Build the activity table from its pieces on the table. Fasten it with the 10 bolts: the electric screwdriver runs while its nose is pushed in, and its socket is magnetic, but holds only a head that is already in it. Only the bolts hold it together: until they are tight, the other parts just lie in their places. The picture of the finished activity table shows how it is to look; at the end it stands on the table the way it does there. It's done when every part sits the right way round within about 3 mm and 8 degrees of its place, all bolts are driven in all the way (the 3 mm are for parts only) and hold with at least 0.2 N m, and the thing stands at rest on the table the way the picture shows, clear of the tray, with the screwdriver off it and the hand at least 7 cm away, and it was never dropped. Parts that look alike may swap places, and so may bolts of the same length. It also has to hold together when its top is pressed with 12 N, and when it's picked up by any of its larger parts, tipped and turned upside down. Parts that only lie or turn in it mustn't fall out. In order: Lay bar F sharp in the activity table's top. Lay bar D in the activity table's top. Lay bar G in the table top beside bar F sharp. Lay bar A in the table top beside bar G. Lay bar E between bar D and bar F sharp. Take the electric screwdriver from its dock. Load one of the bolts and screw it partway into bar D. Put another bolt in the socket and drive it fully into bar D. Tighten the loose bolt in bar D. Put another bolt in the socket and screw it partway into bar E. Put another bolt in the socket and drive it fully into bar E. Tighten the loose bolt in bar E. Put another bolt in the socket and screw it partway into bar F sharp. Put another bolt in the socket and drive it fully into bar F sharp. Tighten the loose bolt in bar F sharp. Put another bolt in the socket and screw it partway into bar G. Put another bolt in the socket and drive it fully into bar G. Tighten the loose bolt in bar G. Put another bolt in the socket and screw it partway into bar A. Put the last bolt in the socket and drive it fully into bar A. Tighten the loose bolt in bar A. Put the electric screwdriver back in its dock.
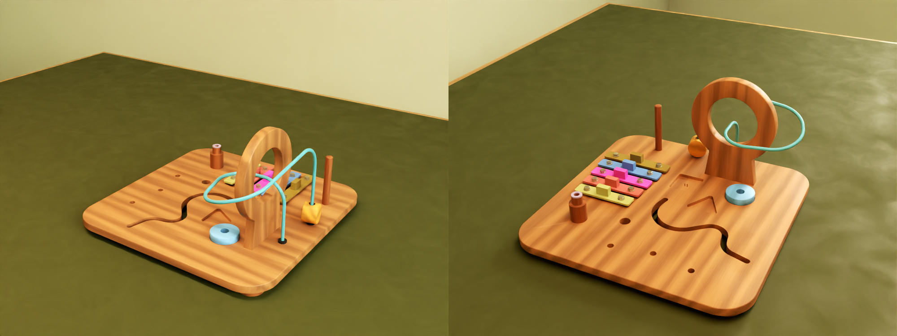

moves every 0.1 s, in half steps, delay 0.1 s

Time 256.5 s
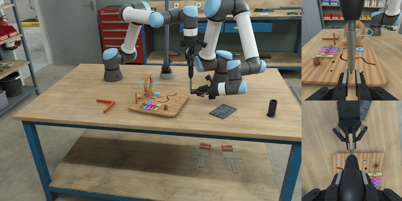C528 R549635612501600500456500410031 L554681610410522538539499592012

R475478503500504500500 L544506482483504493500
R450494503500510500500 L544508482467508486500
R427510505500516500500 L540510481453514481500
R410520509500520500500 L538512482445520477500
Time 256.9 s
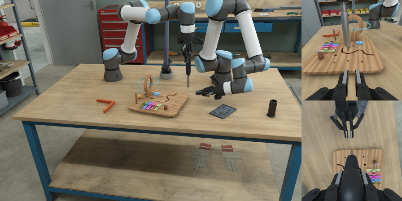C528 R541632613501600500451500413031 L564683606413534537543513589012

R400522513500522500500 L539514484444522475496
R398522511501522502500 L541514483444526474500
R400522511501522502500 L541514483447530472500
R399520509499522503500 L541512483449532472500
